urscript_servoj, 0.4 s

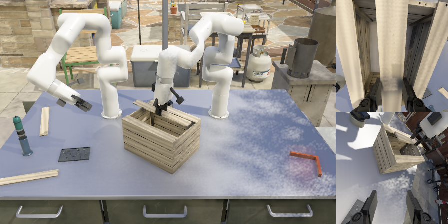R joints 13 -10 -45 128 36 89 5, 405 -373 264, 1 78 -63, 71 43 55, 58. L joints 15 -1 29 116 6 62 -81, 399 -16 249, 0 -10 -99, 84 -54 5, 42. Camera 1581 5 976, -85 1 -53, 1 100 0
servoj([0.2255, -0.1786, -0.7888, 2.2308, 0.6240, 1.5604, 0.0909]) # right
rq_move(90) # right
servoj([0.2624, -0.0172, 0.4981, 2.0161, 0.0960, 1.0753, -1.4208]) # left
rq_move(136) # left

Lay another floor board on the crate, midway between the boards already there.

servoj([0.0885, -0.1646, -0.7977, 2.2552, 0.4031, 1.4700, 0.4434]) # right
servoj([0.2887, 0.0613, 0.5218, 1.9915, -0.0301, 1.0973, -1.3986]) # left
rq_move(161) # left
